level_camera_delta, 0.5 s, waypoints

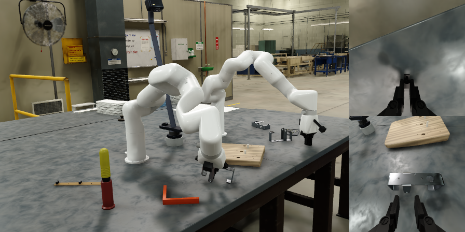R 131 451 1222, 8 69 72, 93 20 -30, 30. L 732 511 1751, 0 100 -1, -91 0 -41, 10. Camera 538, -1 19 98, 100 4 0

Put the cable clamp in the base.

R500500500 L474454482500519499490
